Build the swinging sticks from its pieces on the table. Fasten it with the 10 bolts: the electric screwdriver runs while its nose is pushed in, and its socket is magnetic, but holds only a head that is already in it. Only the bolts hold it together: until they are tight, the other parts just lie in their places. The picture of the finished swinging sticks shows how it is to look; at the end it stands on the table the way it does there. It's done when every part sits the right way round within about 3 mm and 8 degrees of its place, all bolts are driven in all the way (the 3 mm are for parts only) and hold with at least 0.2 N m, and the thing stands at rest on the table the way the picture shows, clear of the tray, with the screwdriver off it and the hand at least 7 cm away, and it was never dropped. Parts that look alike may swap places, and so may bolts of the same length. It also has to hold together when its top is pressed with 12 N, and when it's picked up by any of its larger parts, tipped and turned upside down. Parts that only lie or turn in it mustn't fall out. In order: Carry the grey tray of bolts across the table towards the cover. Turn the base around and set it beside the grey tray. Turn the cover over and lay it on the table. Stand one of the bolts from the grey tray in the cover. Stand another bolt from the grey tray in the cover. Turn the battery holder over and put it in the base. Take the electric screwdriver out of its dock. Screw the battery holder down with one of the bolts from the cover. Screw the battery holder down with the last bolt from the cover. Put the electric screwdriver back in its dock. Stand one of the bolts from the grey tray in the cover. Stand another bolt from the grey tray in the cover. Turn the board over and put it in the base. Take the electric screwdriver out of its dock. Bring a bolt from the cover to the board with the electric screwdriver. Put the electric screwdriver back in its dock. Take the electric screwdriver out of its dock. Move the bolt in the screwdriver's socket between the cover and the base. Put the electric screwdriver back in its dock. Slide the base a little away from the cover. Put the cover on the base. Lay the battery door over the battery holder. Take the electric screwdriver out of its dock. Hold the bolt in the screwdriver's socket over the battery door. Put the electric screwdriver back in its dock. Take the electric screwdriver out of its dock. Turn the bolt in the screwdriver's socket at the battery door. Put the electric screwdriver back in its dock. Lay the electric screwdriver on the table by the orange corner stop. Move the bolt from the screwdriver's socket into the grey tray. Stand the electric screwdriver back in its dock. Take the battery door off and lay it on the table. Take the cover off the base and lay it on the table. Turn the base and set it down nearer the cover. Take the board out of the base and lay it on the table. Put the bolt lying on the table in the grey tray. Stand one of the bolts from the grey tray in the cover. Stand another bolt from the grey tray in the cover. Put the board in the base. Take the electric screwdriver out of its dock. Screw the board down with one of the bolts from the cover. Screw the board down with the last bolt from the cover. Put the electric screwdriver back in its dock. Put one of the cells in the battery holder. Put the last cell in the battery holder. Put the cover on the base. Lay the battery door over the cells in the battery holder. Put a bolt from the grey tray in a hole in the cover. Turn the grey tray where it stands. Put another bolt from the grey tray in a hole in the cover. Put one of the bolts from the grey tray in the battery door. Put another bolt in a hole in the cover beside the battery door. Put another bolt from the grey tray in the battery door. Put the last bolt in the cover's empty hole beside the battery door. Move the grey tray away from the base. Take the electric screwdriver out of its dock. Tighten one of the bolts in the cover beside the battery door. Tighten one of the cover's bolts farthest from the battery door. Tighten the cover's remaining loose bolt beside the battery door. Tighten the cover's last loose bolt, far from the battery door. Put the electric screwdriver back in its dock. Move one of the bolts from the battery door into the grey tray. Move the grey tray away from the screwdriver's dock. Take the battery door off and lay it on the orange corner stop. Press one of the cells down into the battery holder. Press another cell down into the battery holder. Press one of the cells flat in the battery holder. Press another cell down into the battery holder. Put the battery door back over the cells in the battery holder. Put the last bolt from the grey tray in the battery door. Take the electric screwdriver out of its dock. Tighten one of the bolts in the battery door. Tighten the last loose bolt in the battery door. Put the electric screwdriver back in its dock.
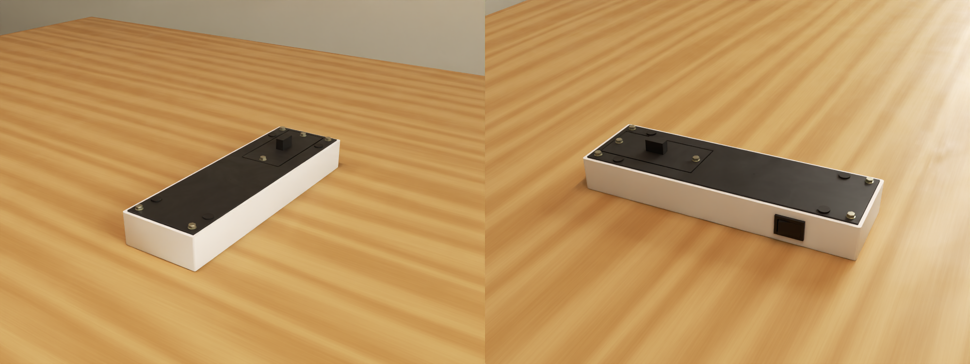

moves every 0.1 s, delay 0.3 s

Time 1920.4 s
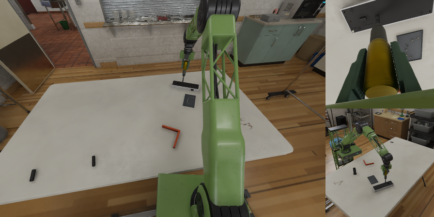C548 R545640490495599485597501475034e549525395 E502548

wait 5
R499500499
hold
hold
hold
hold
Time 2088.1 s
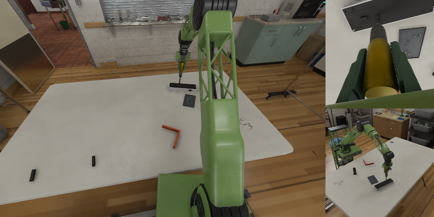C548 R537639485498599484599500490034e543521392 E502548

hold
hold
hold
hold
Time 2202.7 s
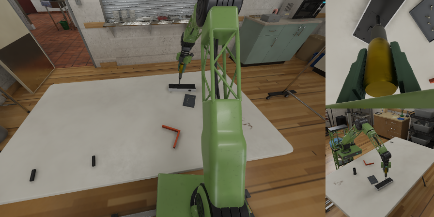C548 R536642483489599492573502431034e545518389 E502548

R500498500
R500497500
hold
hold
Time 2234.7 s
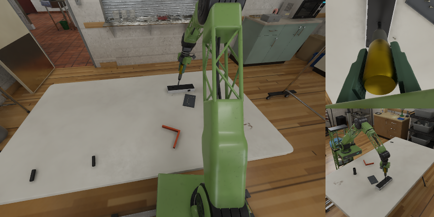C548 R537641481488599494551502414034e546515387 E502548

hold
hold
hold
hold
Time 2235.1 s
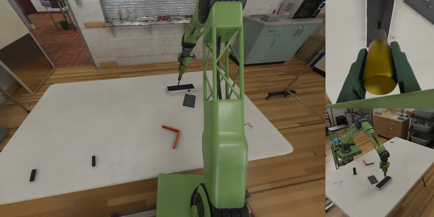C548 R537641480487599494551501414034e546514386 E502548

hold
hold
R499500500
hold
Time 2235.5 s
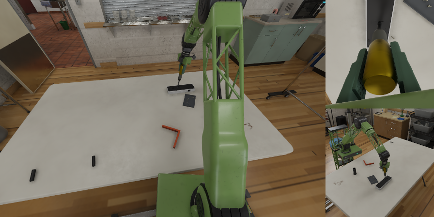C548 R537641479487599494551501414034e546514386 E502548

R499500500
hold
hold
hold
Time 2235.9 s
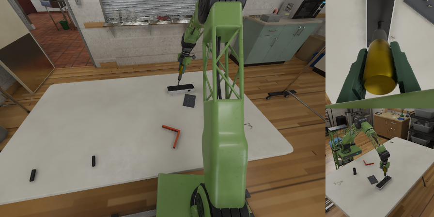C548 R536641480488599494551501414034e546514386 E502548

hold
hold
hold
hold
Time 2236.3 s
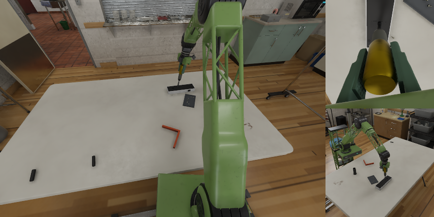C548 R536641479488599493551501414034e546514386 E502548

hold
hold
hold
R500501500
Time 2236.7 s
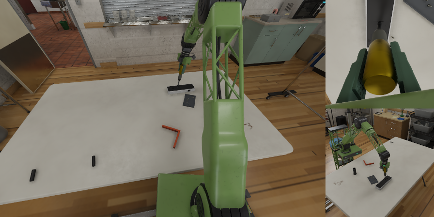C548 R536641479488599493551501414034e546514386 E502548

hold
hold
hold
hold
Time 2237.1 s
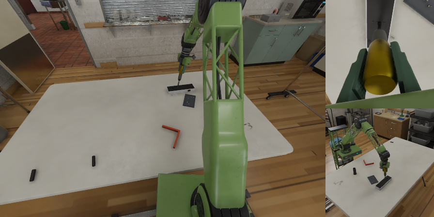C548 R536641480488599494551501414034e546514386 E502548

hold
hold
hold
hold
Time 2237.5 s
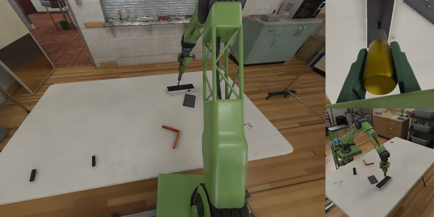C548 R536641480488599493552501414034e546514386 E502548

hold
hold
hold
hold
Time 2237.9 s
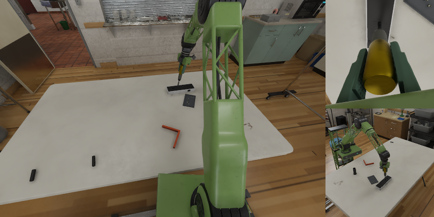C548 R536641479488599493551501414034e546514386 E502548

R500501500
hold
hold
hold
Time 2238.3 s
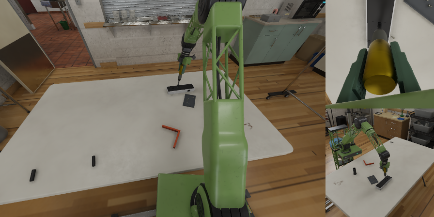C548 R536641480487599494551501414034e546514386 E502548

hold
hold
hold
R500501500
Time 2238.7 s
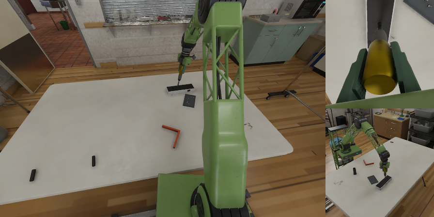C548 R536641479487599493552501414034e546514386 E502548

hold
hold
hold
hold
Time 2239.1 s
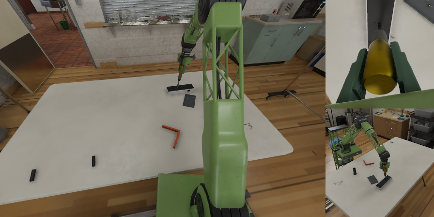C548 R536641479487599493551501414034e546514386 E502548

hold
hold
R500502500
R500502500
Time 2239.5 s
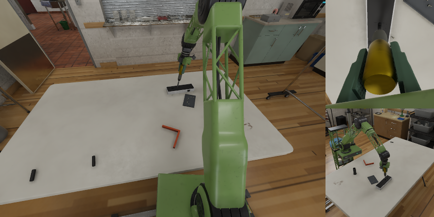C548 R536641479487599493551501414034e546514386 E502548

hold
hold
hold
hold
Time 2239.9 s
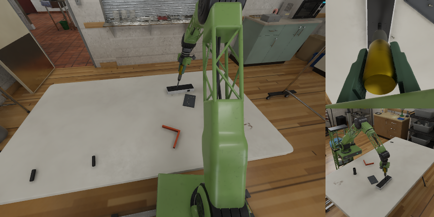C548 R536642480487599493551501414034e546515386 E502548

hold
hold
hold
hold
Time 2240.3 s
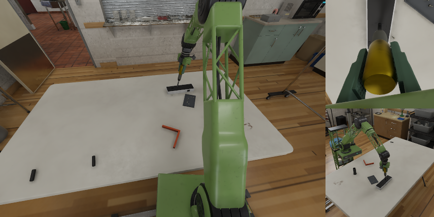C548 R536642480487599494551501414034e546514386 E502548

hold
hold
hold
R500502500
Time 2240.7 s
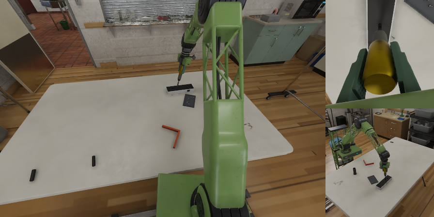C548 R536642480487599494551501414034e546514386 E502548

hold
hold
hold
hold
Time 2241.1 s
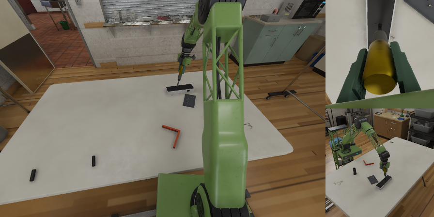C548 R536642480487599493551501414034e546515387 E502548

hold
hold
hold
hold
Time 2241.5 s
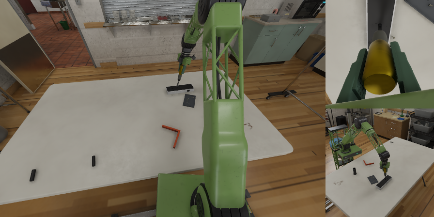C548 R536642480487599494551501414034e546515387 E502548

hold
hold
hold
hold
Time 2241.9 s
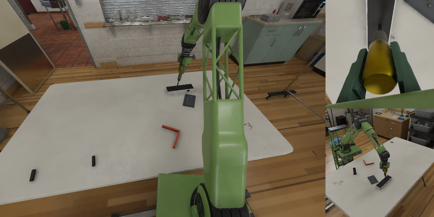C548 R536642480487599494551501414034e546515387 E502548

R500502500
hold
hold
R501502500
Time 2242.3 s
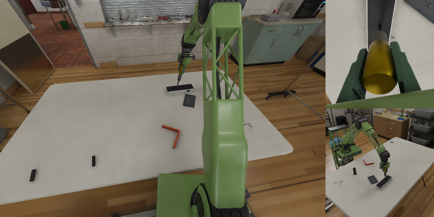C548 R536642480487599494551501414034e546515387 E502548

hold
hold
hold
hold
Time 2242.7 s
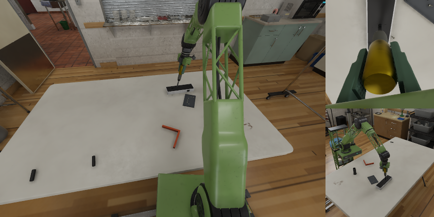C548 R536642480487599493551501414034e546515387 E502548

hold
hold
hold
hold
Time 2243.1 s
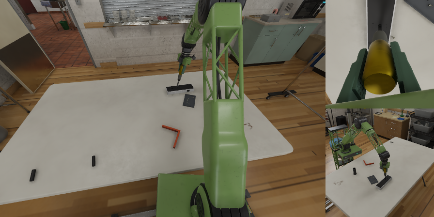C548 R536642480487599493551501414034e546515387 E502548

hold
hold
hold
hold
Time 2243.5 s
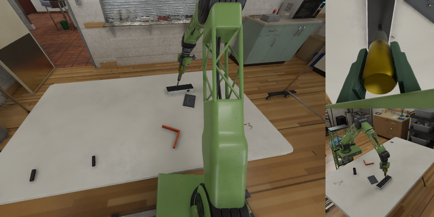C548 R536642480487599493551501414034e546515387 E502548

R500502500
hold
hold
hold
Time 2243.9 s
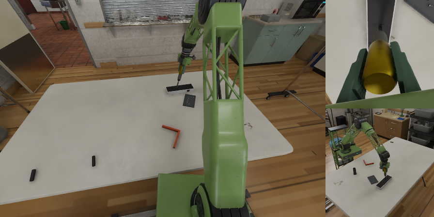C548 R536642480487599493551501414034e546515387 E502548

hold
hold
hold
hold
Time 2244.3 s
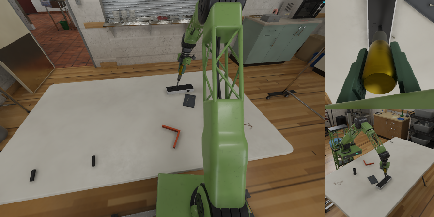C548 R536642480486599494551502414034e546515387 E502548

hold
R500502499498504499500
R500502499499508499500
R500502500499506499500
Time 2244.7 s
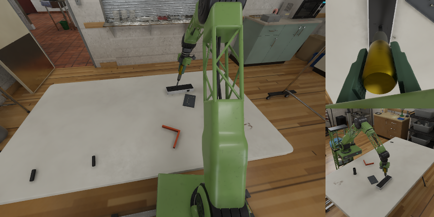C548 R536642480486599495551502414034e546514386 E502548

R500501500
hold
R500499499
R500499499
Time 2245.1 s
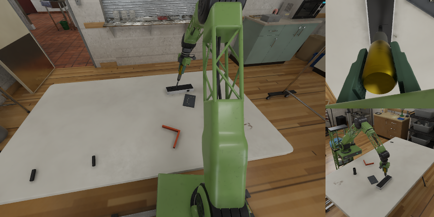C548 R536642480486599494544501410034e546514386 E502548

R500500499500500500500
hold
hold
hold
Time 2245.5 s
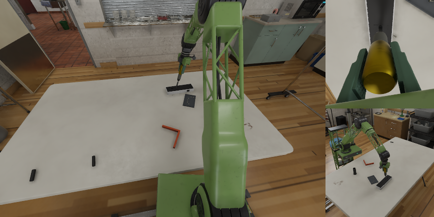C548 R536641480487599494544501410034e546514386 E502548

hold
hold
hold
hold
hold
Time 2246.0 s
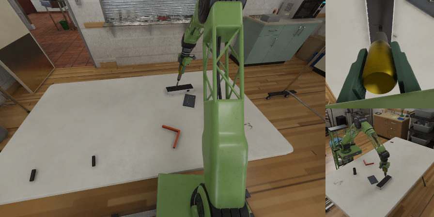C548 R536641480487599495544501410034e546514386 E502548

hold
hold
hold
hold
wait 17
